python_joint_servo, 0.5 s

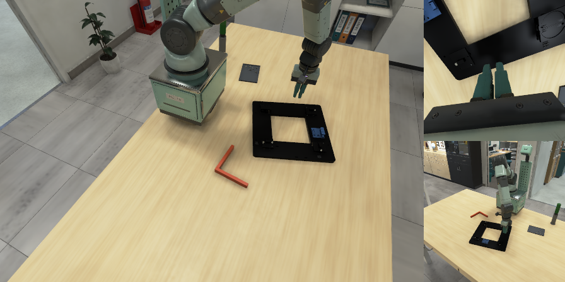R joints -10 50 23 110 -39 29 -37, 404 179 96, 0 -1 -100, -99 -13 0, 10. Camera 394 -654 743, -26 55 -79, 91 42 -1
arm.servo_j([-0.172, 0.868, 0.400, 1.912, -0.676, 0.503, -0.652])
arm.gripper.move(0.010)

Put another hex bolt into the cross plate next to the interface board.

arm.servo_j([-0.429, 0.793, 0.334, 2.075, -0.613, 0.312, -0.312])
